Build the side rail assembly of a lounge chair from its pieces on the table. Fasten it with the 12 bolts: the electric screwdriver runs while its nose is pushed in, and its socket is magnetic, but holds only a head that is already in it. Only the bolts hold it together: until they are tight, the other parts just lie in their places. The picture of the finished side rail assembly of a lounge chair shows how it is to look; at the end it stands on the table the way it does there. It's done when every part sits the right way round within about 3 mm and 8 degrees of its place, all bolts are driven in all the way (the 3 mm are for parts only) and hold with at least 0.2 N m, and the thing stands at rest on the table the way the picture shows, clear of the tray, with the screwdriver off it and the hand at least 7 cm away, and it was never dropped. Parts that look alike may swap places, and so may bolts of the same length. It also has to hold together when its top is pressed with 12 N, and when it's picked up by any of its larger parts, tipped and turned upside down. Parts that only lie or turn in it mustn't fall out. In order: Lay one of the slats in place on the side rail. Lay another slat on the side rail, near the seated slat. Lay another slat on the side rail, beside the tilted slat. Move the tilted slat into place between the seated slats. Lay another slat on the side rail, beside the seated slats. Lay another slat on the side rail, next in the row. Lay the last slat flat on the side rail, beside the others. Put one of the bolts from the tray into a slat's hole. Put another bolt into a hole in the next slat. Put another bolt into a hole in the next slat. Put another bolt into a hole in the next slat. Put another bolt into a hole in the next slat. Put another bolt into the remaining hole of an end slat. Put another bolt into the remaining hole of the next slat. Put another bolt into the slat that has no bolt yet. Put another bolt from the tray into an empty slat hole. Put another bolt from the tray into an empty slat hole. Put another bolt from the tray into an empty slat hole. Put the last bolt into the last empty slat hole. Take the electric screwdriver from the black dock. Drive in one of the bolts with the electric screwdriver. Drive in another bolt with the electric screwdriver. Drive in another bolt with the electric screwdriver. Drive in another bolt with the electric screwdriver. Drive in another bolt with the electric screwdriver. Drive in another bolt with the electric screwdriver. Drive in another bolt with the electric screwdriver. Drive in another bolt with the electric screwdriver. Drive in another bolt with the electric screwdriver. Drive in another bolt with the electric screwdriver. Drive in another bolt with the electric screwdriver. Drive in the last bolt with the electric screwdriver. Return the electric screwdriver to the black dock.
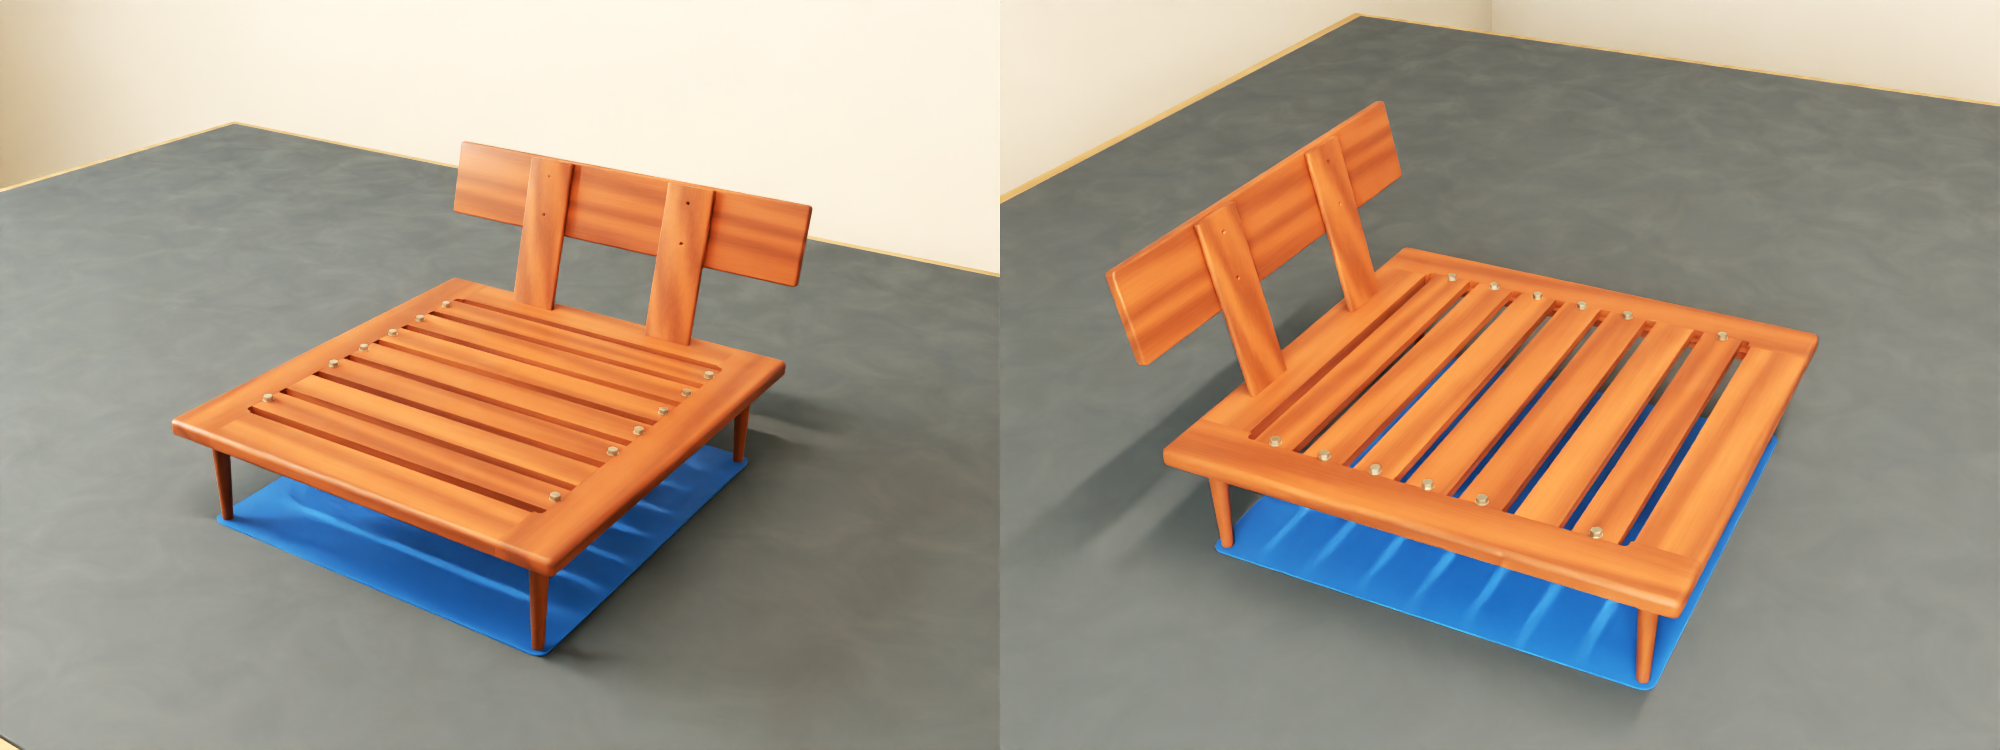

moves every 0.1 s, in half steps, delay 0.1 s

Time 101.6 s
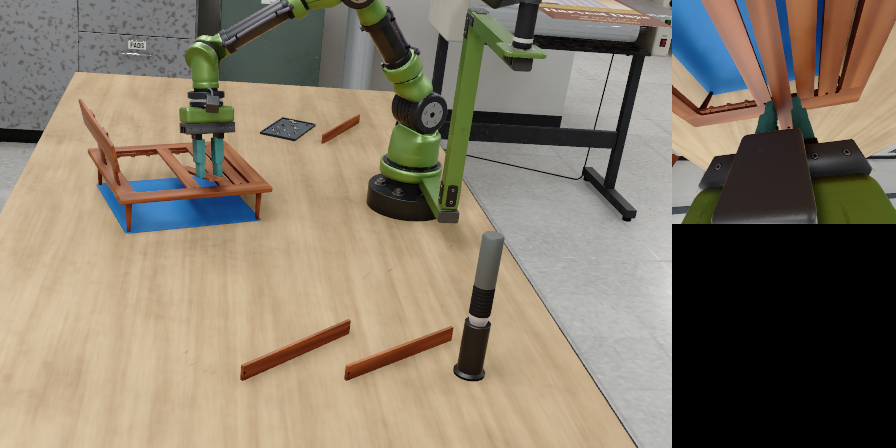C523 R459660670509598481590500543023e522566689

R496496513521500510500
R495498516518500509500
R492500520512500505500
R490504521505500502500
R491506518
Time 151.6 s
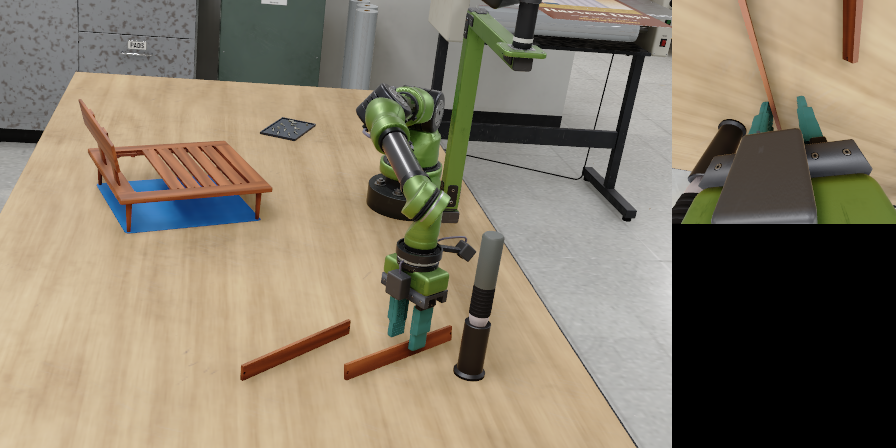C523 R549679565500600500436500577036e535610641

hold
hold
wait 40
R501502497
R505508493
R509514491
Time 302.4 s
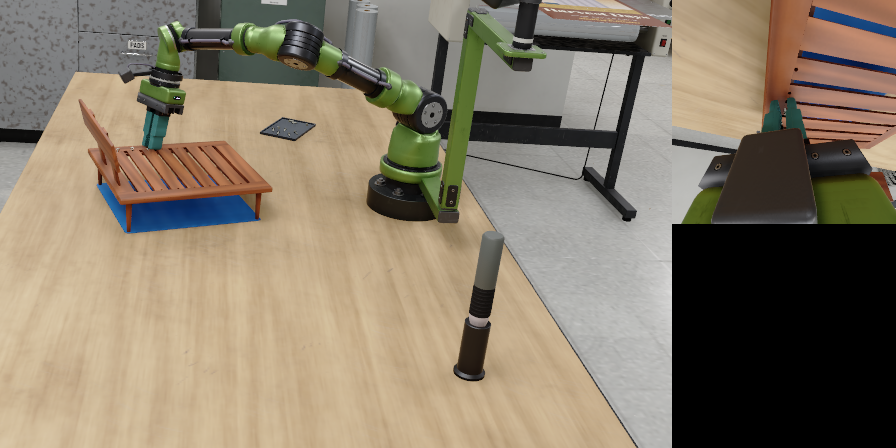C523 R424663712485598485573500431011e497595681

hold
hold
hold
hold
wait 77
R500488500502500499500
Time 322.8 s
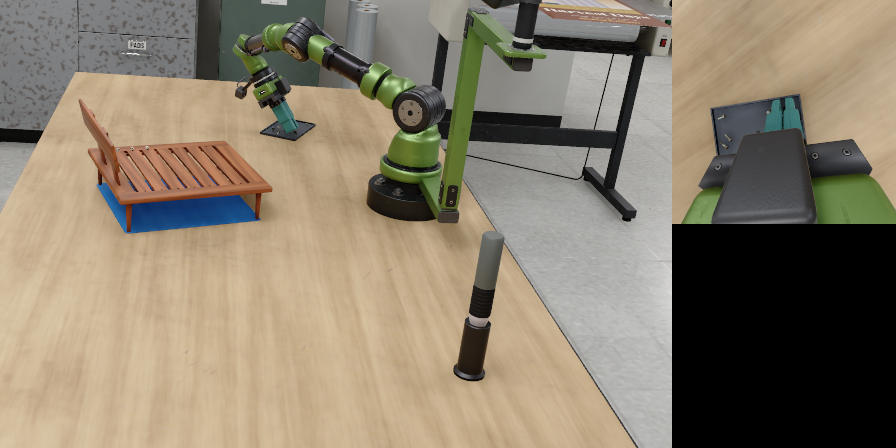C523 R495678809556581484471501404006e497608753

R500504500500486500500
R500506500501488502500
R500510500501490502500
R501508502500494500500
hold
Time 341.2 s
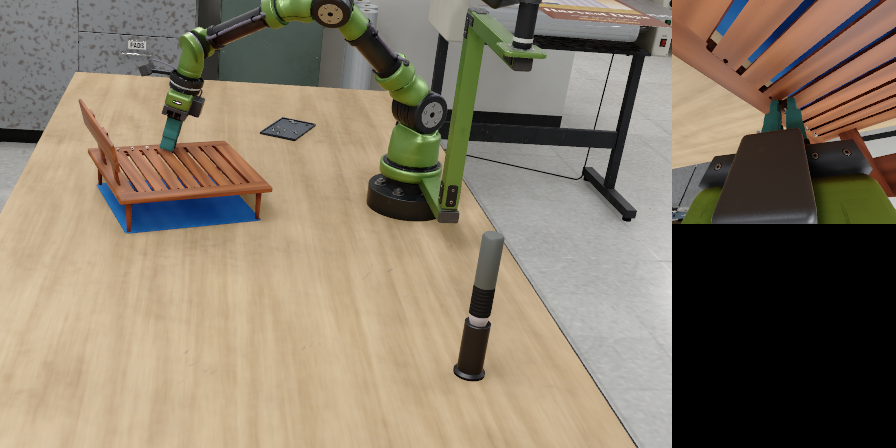C523 R432663714477597502494501400011e511574687

R513462516499506494500
R528460537499512489500
R540468561497516486500
R547480579498520483497
R554490589496522479500
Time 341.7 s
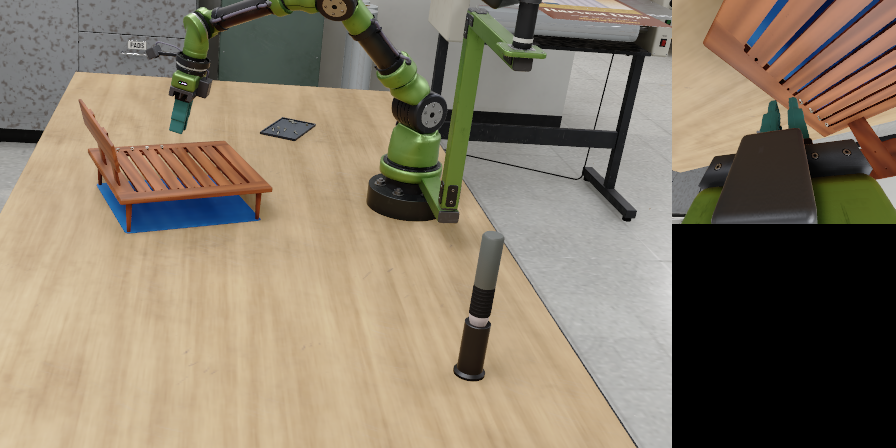C523 R438654724485599503484500401015e513571691

R562494590495524478500
R563498589494524479500
R563502589494524479500
R562504592494526479500
R558502592492526479500
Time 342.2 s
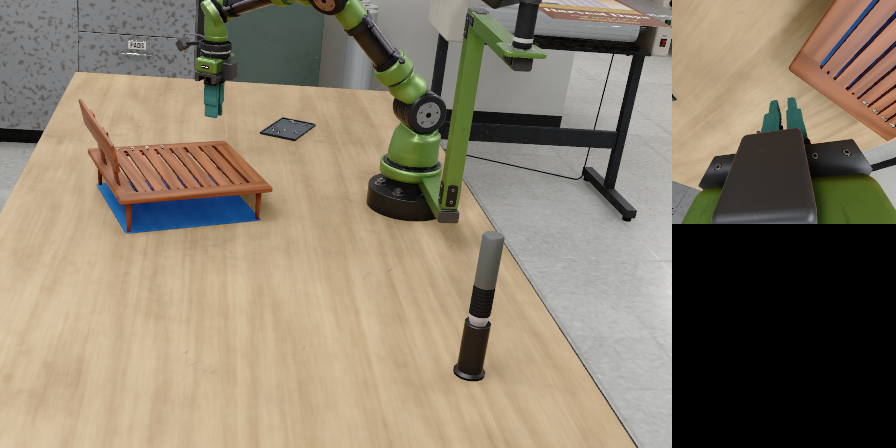C523 R455653749505600498462500407012e508572703

R557502590490524480500
R558504587490524480500
R557502585488526481500
R555500586486526482500
R556500588486524482500
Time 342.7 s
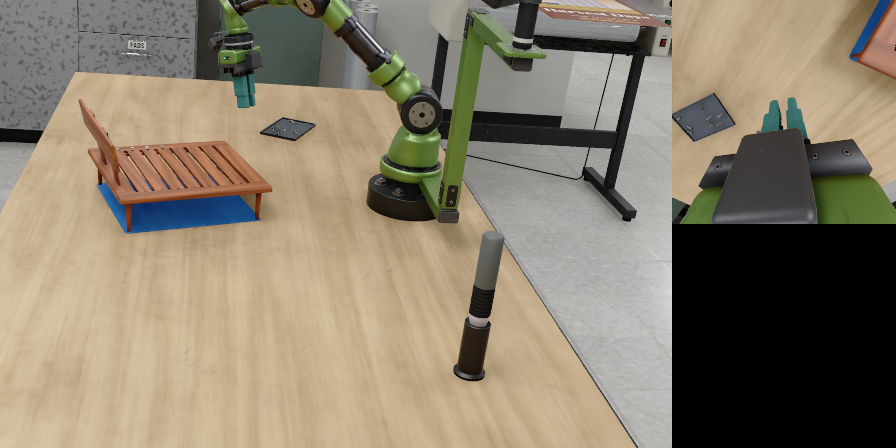C523 R471654773521597485441500419012e501579722

R557500590486524482500
R555506591485524483500
R553514590486524485500
R551520586486524487500
R550526580485524488500
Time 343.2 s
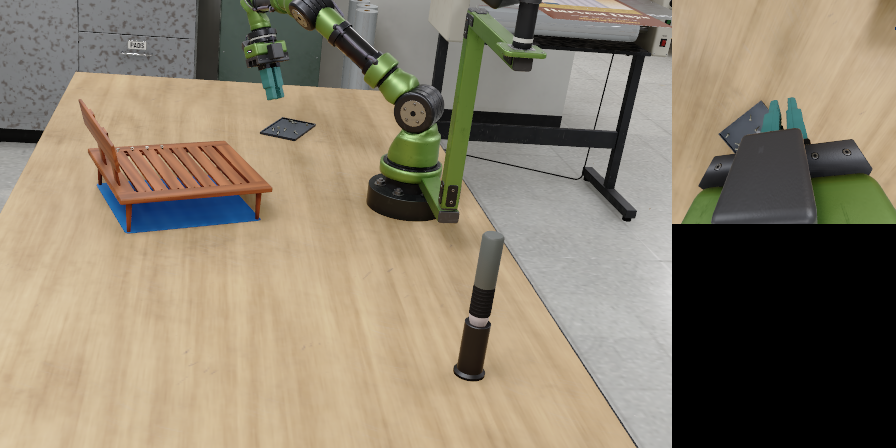C523 R486655797530589466424501435012e502594751

R546532569486520489500
R537536555487516493500
R526532538491512496500
R516526523494508496500
R507516510497504499500
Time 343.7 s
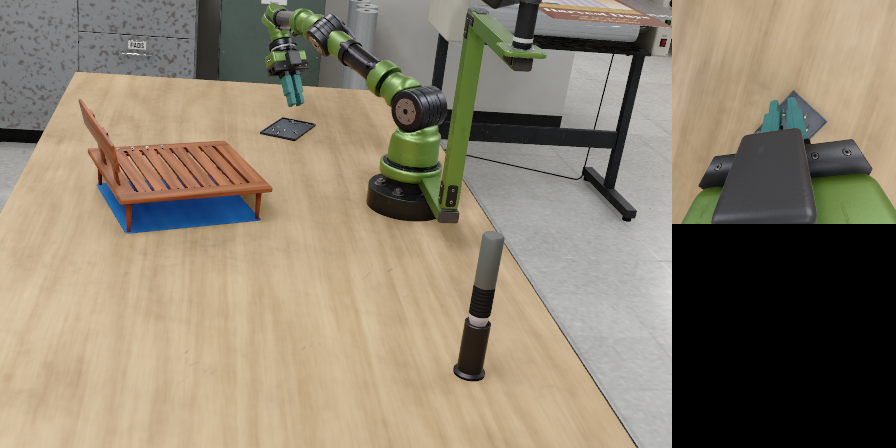C523 R497664812531581451415500447012e512612771

R502506504500502500500
hold
hold
hold
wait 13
R501506502
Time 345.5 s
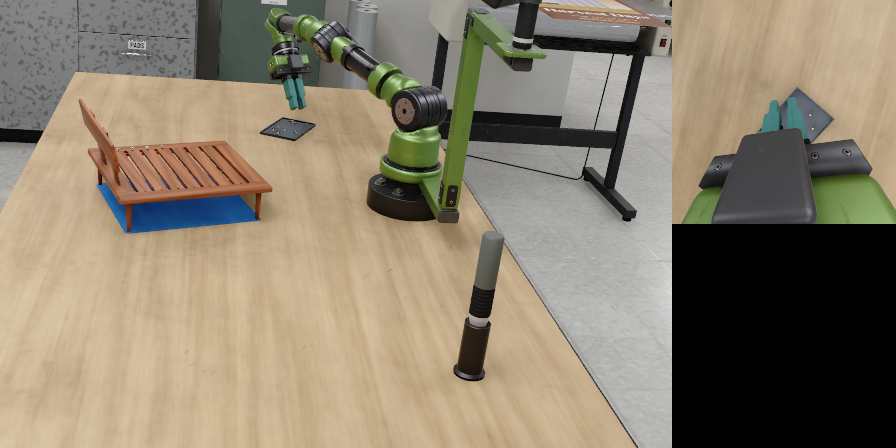C523 R497665813530581450414500449012e513612772

R503520501
R503536501
R501550497500498500500
R501554497
R499542498
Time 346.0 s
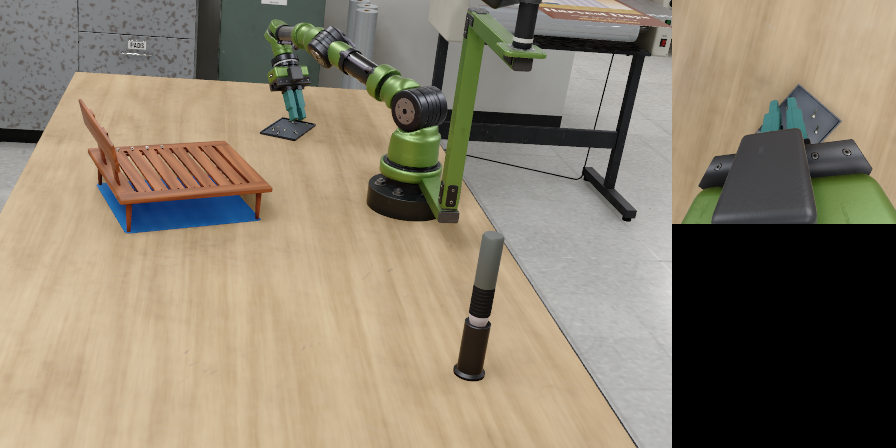C523 R498675813531581450415500448012e511617772

R500528500
R498520501
R498514501
hold
hold
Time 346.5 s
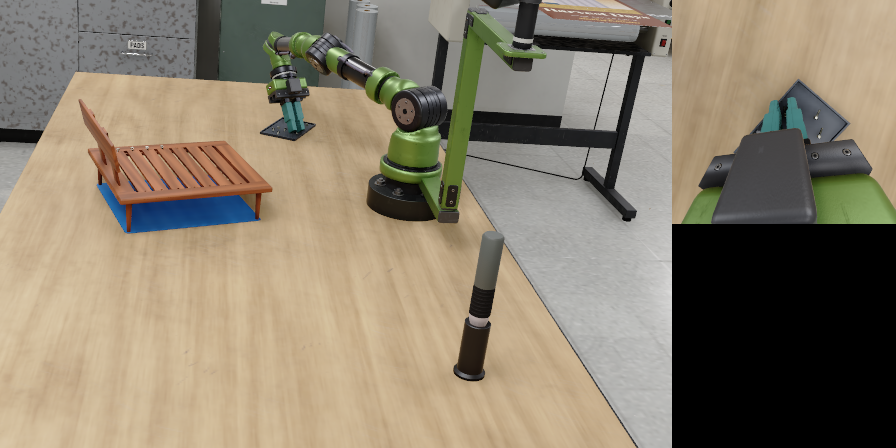C523 R497680813531581450415500448012e511619772

R500502500
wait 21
R500502500500500500488
hold
hold
hold
hold
hold
R500498500500498500500
R500492500500494500500
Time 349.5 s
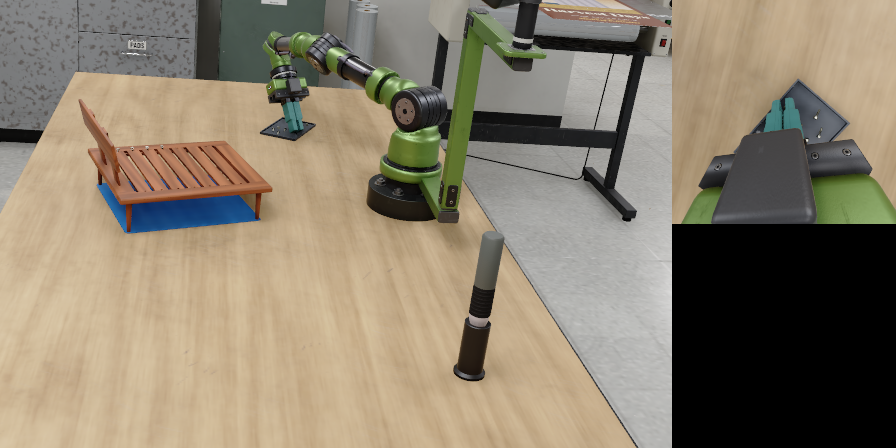C523 R497680813531581450415500448006e511619772

R499488498500490500500
R499492498500488500500
R502496499500482500500
R502498499500476500500
R501500497500470500500
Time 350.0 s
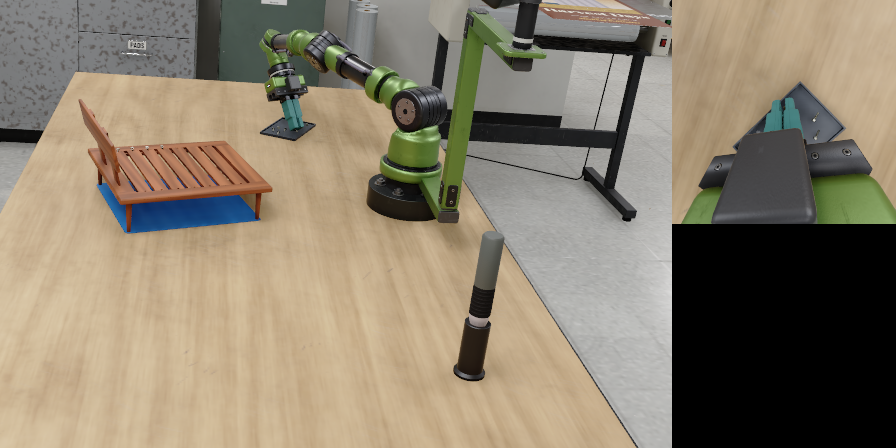C523 R497678813537581454422500437006e508617769

R501500497500466500500
R499498498500466500500
R499500498500466500500
R501500497502466499500
R501500497502464499500
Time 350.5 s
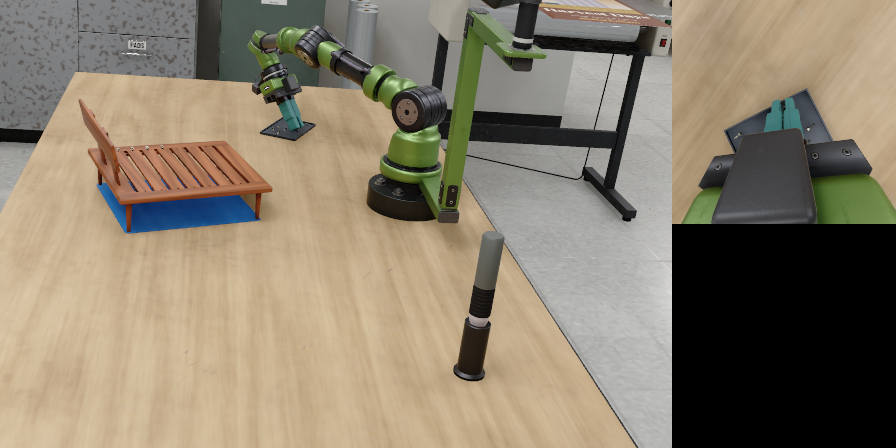C523 R497678812549581468445500416006e502613762

R502498499500466500500
R500498500500468500500
R499500498500470500500
R497500499500476500500
R498500501500482500500
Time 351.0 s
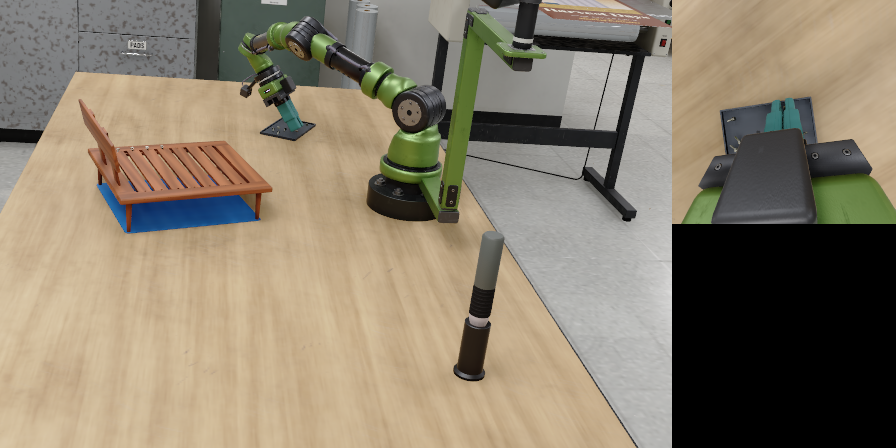C523 R498678812556581484473500404006e498607755

R498502501500486500500
R500506500500488500500
R500512500500490500500
R498512501500494500500
R500506500
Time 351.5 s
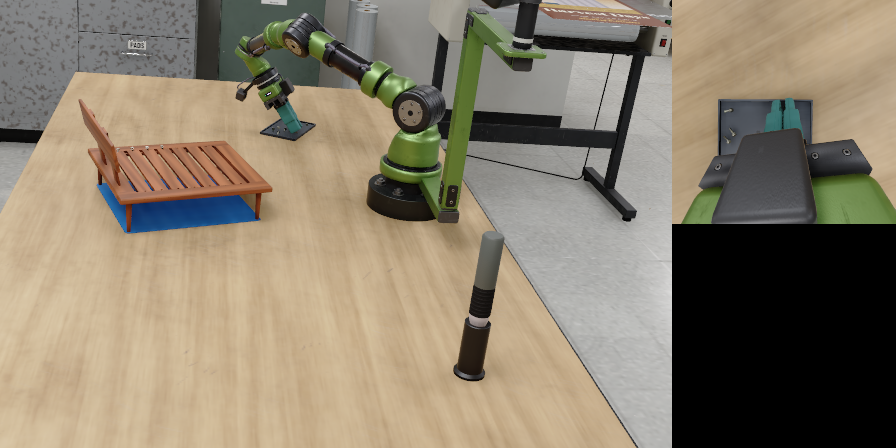C523 R497680812558581491485500401006e497606752

hold
hold
hold
R500500500
hold
R500500500500500500515
R500500500500498500506
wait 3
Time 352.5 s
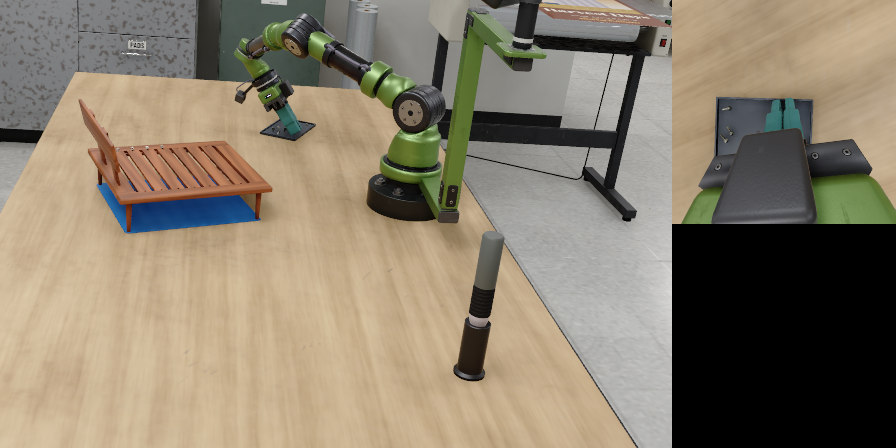C523 R497680812558581492486500401010e497606752

hold
hold
hold
hold
hold
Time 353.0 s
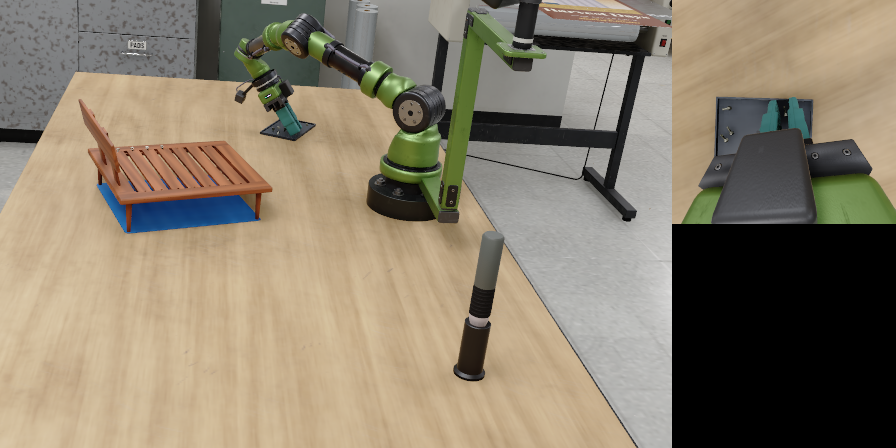C523 R497680812558581492486500401012e497606752

hold
R498500501500502496500
R498498501500502491500
R499498503496500484500
R499496503496500475500
R499496498494500471500
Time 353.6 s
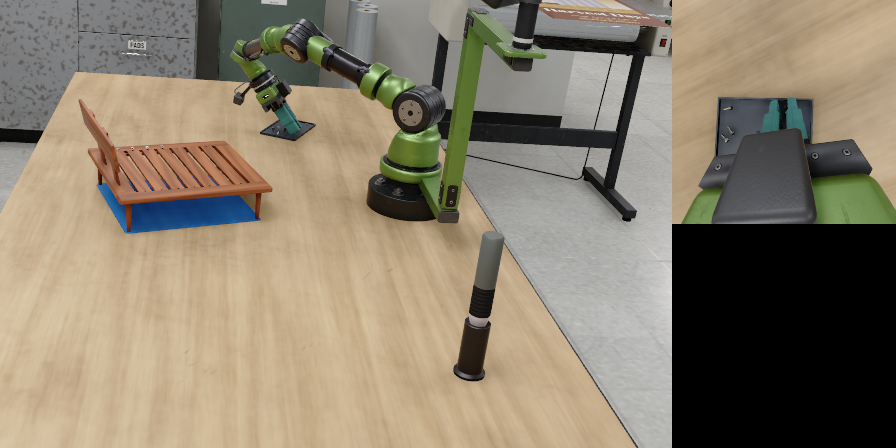C523 R497680812565575490485500401012e496614755

R499498498496500475500
R499502498497500481500
R499502498498500487500
R502502499499500494500
hold
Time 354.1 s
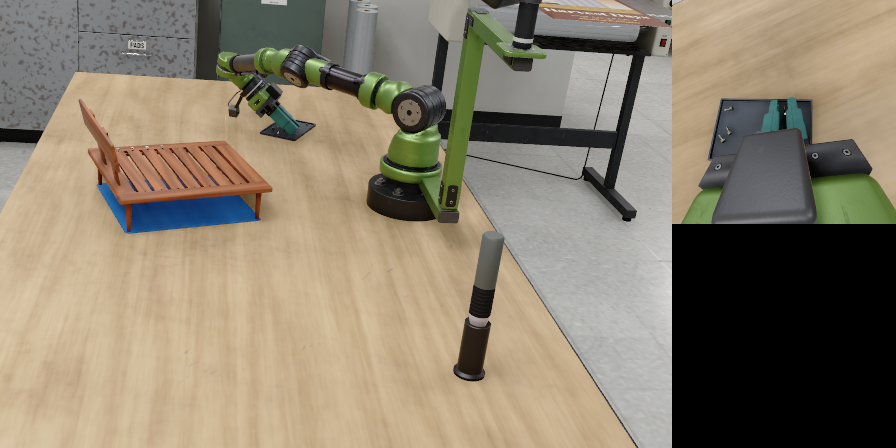C523 R496680812578562488485500401012e497626759

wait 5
R500500500500500500488
hold
hold
hold
hold
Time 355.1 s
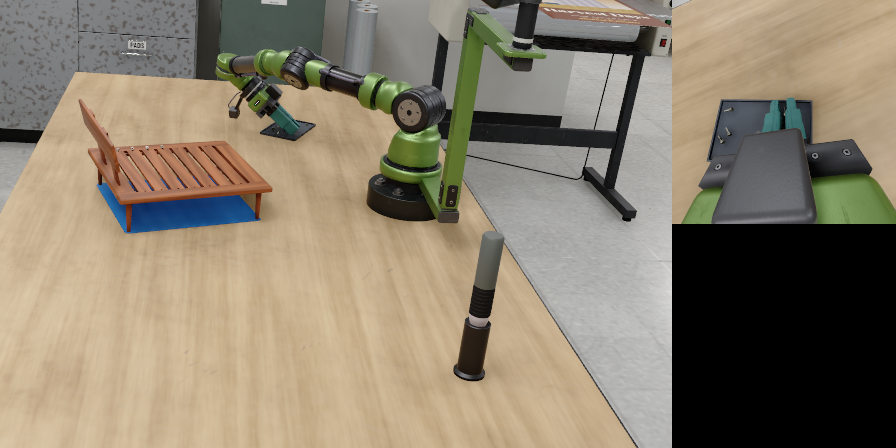C523 R497680812578561488485500401006e497626758

hold
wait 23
R498490501
R498472501
R492452488502500508500
R480440470502498517500
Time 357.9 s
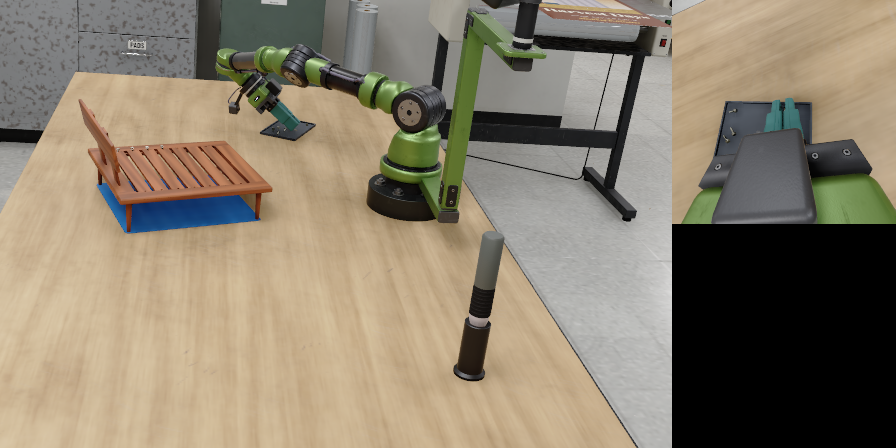C523 R496674811577563489485500401006e496620756

R467436449503498523500
R462440434504498525500
R456448422503498528500
R454458414503498528500
R452466410503498528500
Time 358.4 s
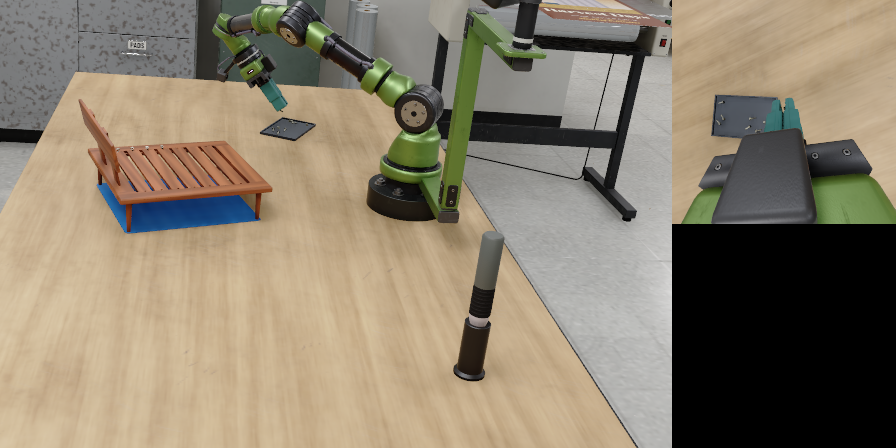C523 R485659793559581493488500401006e495593736

R449472409503498528500
R449476409503498528500
R449478409504498529500
R449482409502498530500
R450486411502498530500
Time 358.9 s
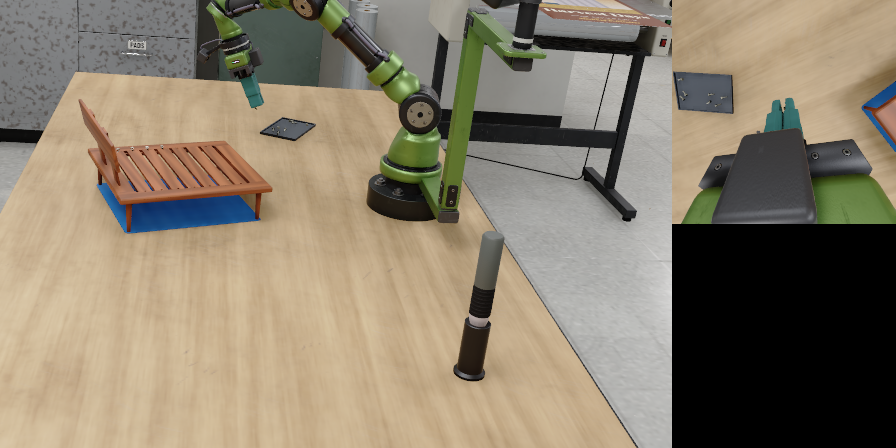C523 R471653768535594497490501401006e503576716

R451488413502498530500
R448488412502498530500e546460458
R447490413502498530500
R447494413501498529500
R448500412501498529500
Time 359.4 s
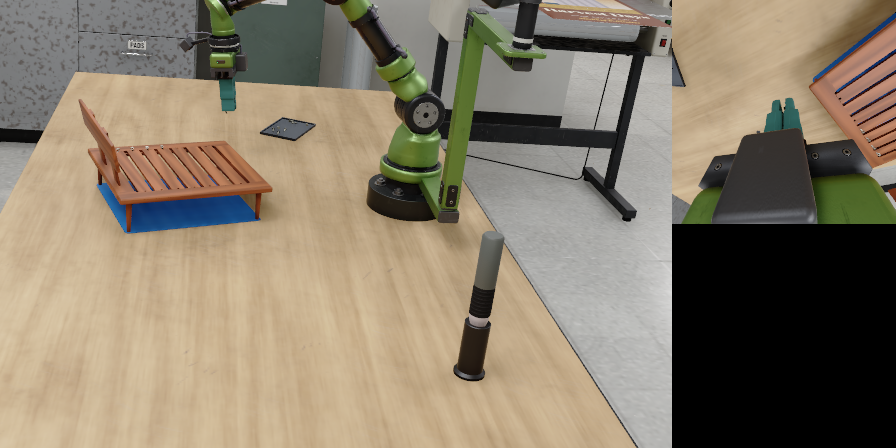C523 R457650744507600500492500400006e514567704

R448502412503496528500
R450508411503498528500
R452514410500498527500
R459524424501498524500
R469534448501498520500
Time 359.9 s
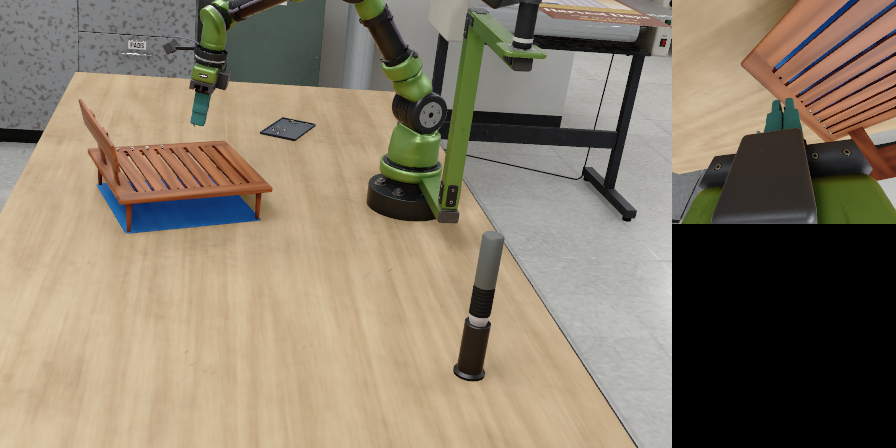C523 R444653721482598502494501400006e520564695

R482536473
R493528490500500504500
R499518498
hold
hold
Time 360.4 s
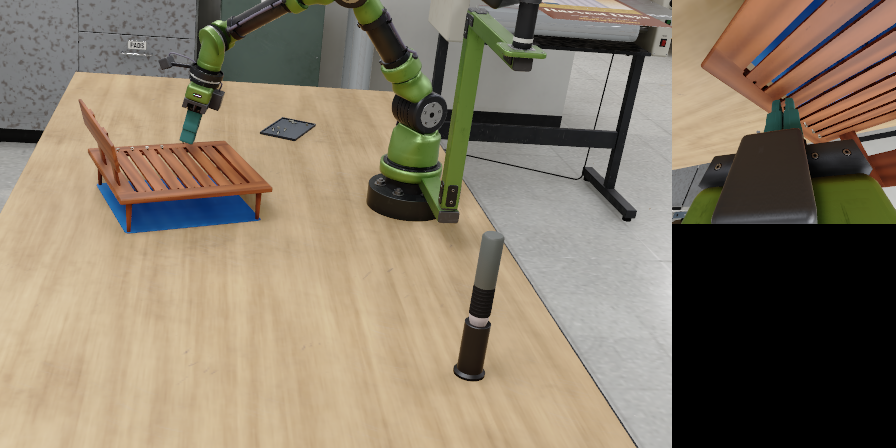C523 R441660717477597502494501400006e519566693

hold
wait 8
R496502500
R488504504
R485506505
R488508504
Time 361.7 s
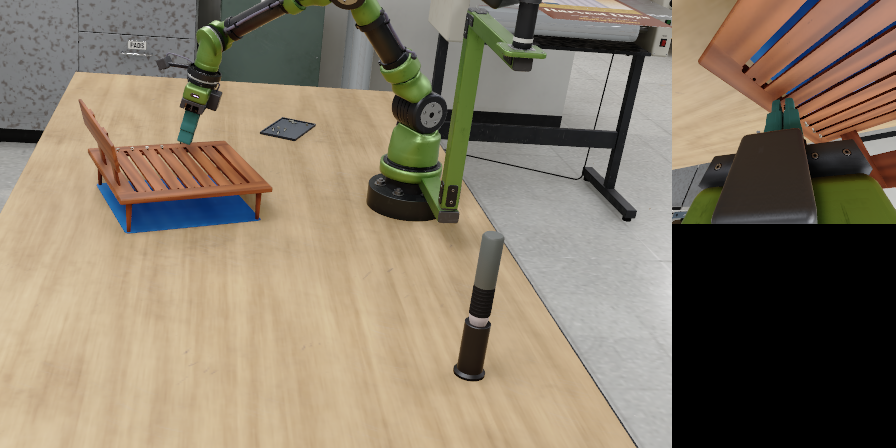C523 R439660718477597502494501400006e517567693

R491506500
R496504500
R500504500
R502504499
R502504499
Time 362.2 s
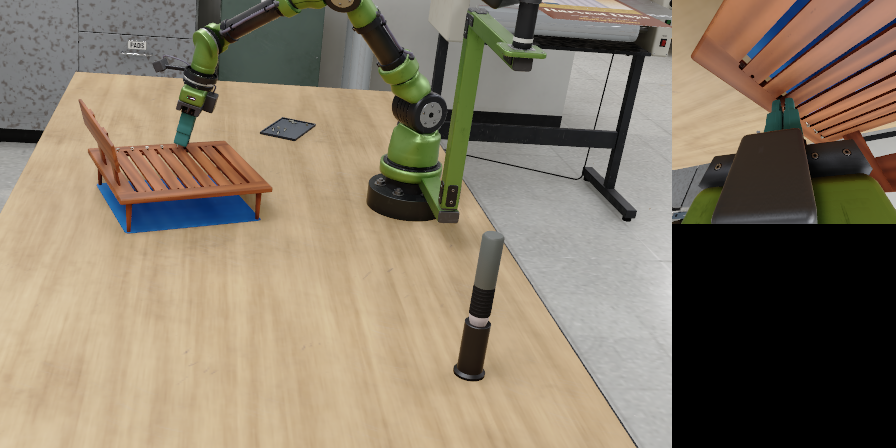C523 R438662718477597502494501400006e515568693

hold
R501504502
R501504502
R500504500
hold
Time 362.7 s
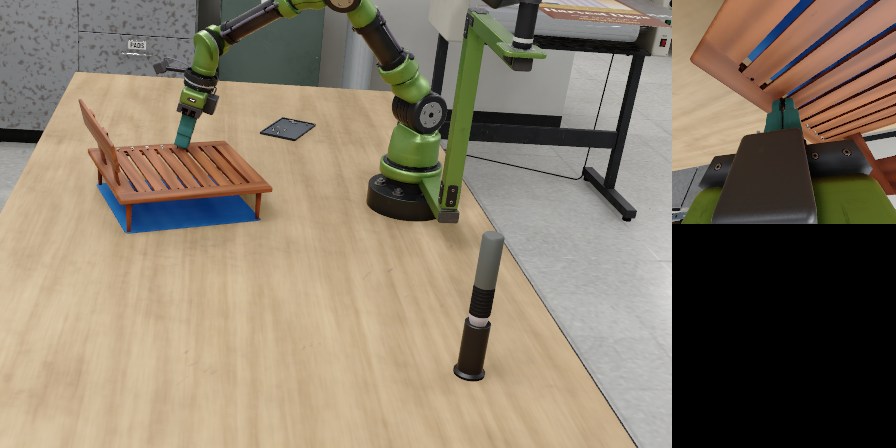C523 R438662718477597502494501400006e515568693

hold
hold
hold
hold
hold
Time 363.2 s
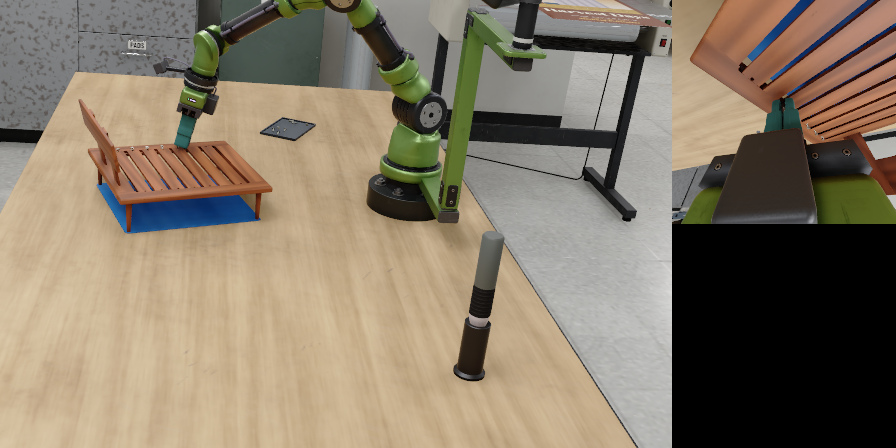C523 R438662718477597502494501400006e515568693

hold
R500504500
R502506499
hold
R502506499500500500500
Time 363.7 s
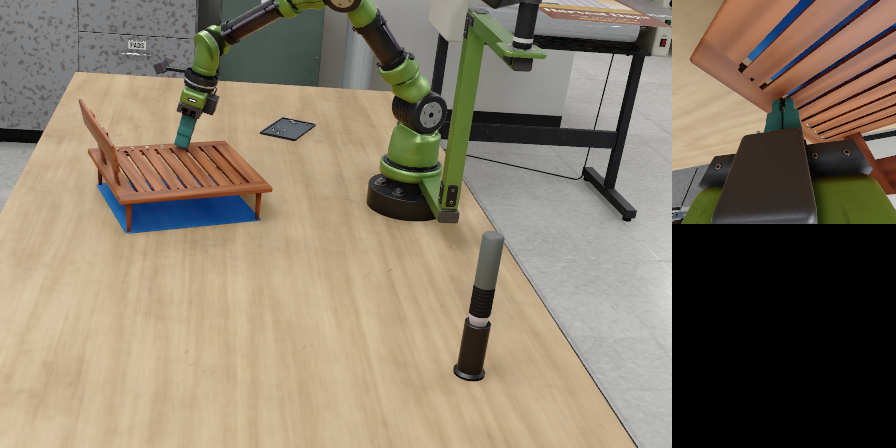C523 R438662718476597502494501400006e515568693

hold
hold
hold
hold
hold
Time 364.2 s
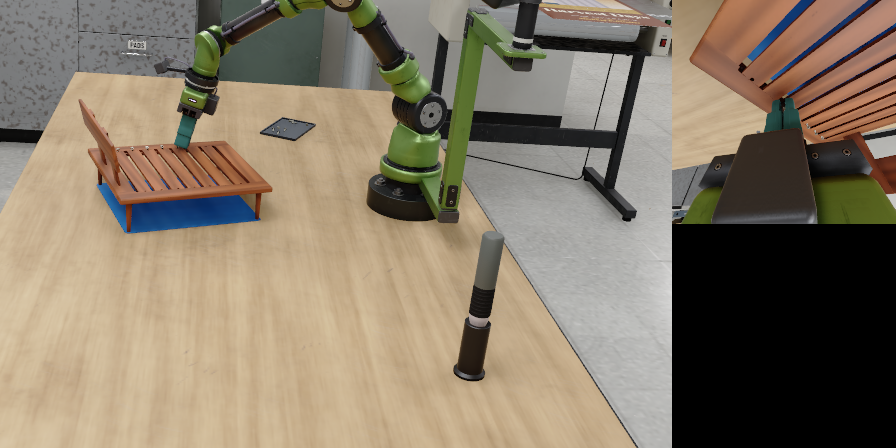C523 R438662718476597502494501400006e516568693

R502504499
R499498498
R499494498
R497496499
R497500499
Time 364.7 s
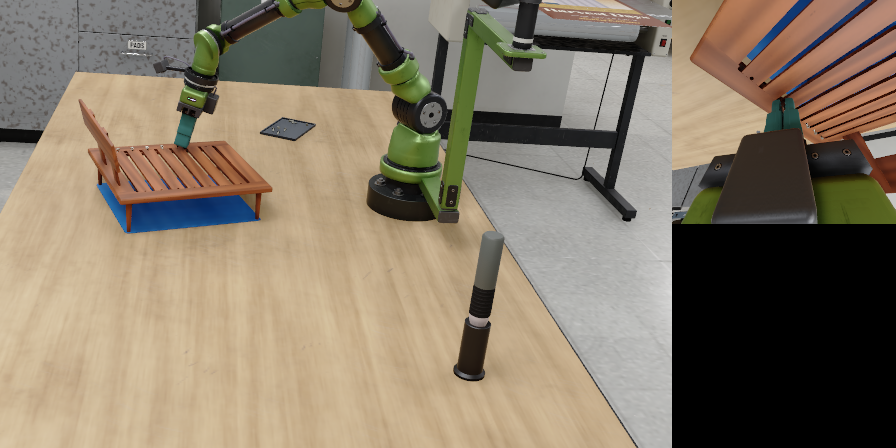C523 R438662718476597502494501400006e516568693

hold
R500502500
R501504502
hold
hold
